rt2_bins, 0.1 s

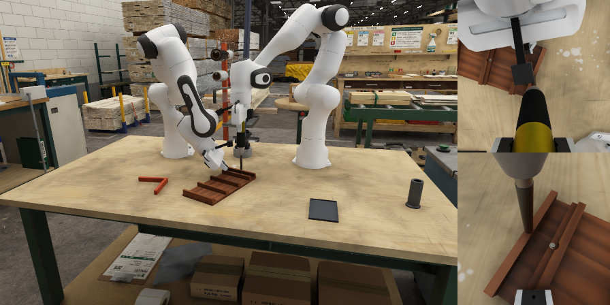R 292 -17 40, -10 67 -74, 99 16 1, 0. L 275 53 222, 0 0 -100, -100 0 0, 35. Camera 1548 340 538, -92 -25 -31, -25 97 -2

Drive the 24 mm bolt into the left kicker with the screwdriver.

0 128 128 128 128 128 128 239 128 128 128 128 128 128 168
